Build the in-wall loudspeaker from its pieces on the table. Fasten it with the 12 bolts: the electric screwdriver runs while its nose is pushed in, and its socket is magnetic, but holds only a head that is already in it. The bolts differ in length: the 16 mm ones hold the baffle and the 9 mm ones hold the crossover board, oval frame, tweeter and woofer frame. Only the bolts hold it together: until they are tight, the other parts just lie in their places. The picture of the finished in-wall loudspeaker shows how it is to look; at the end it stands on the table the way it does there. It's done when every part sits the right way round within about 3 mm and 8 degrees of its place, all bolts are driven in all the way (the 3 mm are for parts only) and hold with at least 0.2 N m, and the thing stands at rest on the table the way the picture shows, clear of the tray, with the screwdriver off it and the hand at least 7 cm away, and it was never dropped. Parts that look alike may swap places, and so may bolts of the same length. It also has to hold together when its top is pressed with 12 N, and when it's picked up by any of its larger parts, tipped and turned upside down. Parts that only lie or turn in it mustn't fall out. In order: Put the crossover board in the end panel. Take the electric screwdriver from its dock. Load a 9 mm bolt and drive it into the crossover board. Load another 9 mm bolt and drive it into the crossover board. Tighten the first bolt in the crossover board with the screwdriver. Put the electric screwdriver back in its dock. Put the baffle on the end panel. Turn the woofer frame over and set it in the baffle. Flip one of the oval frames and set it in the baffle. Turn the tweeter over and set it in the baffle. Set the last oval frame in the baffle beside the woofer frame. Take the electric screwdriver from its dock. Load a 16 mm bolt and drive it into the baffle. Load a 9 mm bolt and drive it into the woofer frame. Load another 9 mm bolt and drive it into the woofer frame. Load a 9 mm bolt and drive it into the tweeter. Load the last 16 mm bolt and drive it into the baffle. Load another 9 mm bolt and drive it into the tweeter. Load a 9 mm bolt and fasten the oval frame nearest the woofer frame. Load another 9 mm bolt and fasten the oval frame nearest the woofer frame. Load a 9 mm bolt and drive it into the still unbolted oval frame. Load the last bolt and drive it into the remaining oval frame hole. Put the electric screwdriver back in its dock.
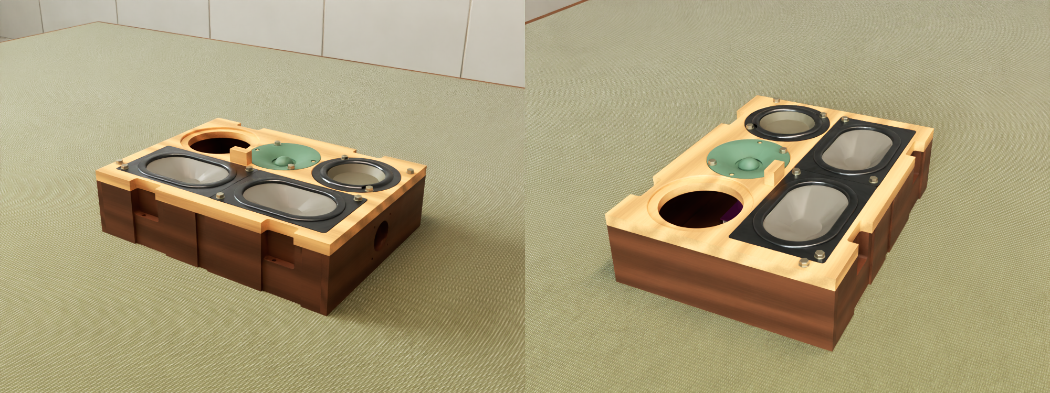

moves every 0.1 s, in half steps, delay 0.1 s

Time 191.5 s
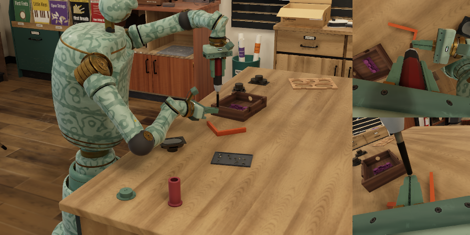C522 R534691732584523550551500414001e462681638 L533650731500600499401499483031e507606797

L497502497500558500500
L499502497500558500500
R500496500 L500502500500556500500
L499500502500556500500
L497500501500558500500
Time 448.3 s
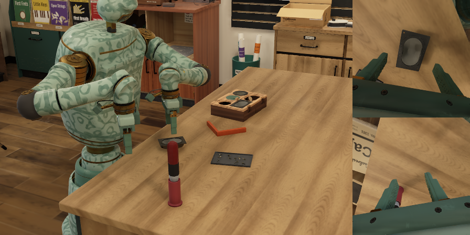C522 R456673606499600496479503598054e382631605 L487689692498600501481499598092e518656752

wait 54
L500504500501500498497
L500516500
L497530501500500500495
L499542502
L499544502500500500497
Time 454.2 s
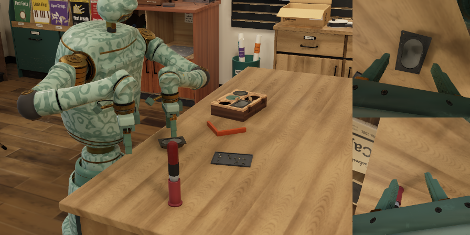C522 R456673606499600496479503598054e382631605 L487694692499600501481499598084e517659753

L499534502
L499520502e487526506
L500510500
L500506500
hold
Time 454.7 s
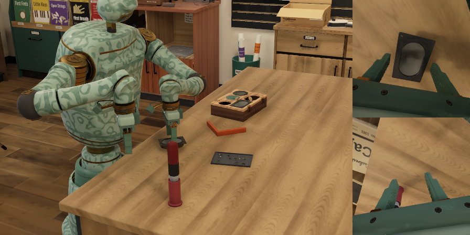C522 R456673606499600496479503598054e382631605 L487701692499600501481499598081e513667754

hold
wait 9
L497504501
L497512501498502499500
L499512502
L500508500500500500500
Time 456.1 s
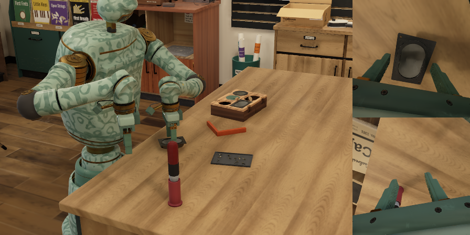C522 R456673606499600496479503598054e382631605 L487703692499600500481499598081e512669755

hold
hold
L499498502500500500474
hold
hold
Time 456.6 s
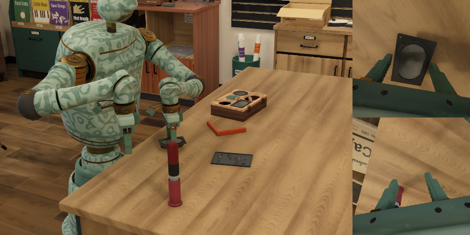C522 R456673606499600496479503598054e382631605 L487703692499600501481499598068e512669755

hold
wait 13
R502498507498498499505 L500492500
R514496521498492499500 L500474500
R529494541500486500509 L501452503
R542492564500478500500 L504434506
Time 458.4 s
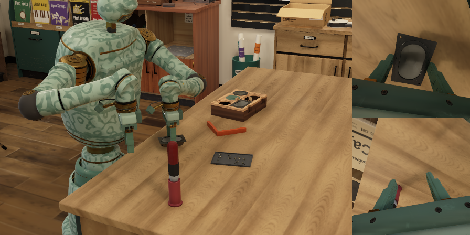C522 R459673609499600496475504597068e384631605 L487700692499600501481499598068e513667755

R550488578500474500509 L511434510500506500500
R555486583500470500500 L522448518500526500500
R555488583500470500510 L531464527500544500500e525476527
R554488585500470500500 L543476535500554500500e530478542
R553488587500470500509 L548482539500558500500
